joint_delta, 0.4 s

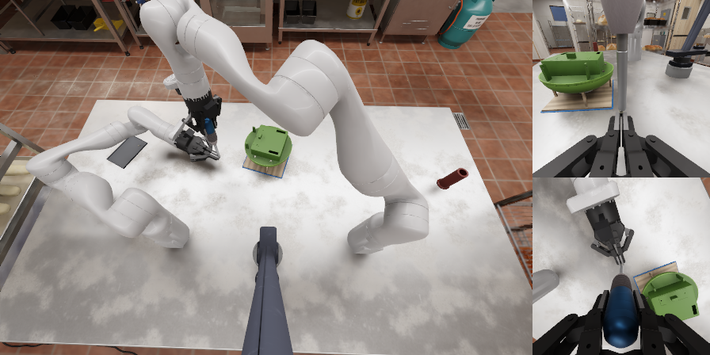R joints 74 45 32 52 -22 87 2, 350 199 257, 0 1 -100, 78 -63 -1, 34. L joints -65 106 -80 103 32 69 91, 360 223 68, -33 -91 -27, -94 34 -1, 2. Camera -98 2 805, 44 1 -90, 3 -100 0

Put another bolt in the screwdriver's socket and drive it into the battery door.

R495497498474502527494466 L500501500499499501500498
